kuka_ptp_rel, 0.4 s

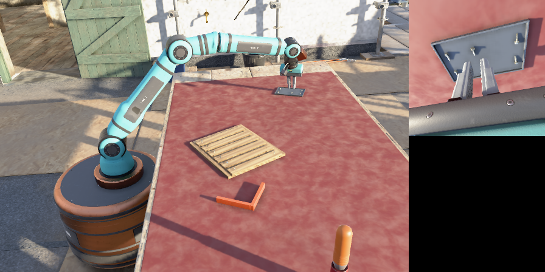R joints -9 37 64 11 72 -60, 1015 193 43, 9 18 -98, -92 40 -1, 14. Base. Camera 611 -1668 832, -4 87 -49, 100 0 -8

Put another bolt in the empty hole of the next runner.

PTP_REL {A1 2.87, A2 -2.64, A3 6.56, A4 13.38, A5 -8.32, A6 -8.96}
GRIP(11.7)
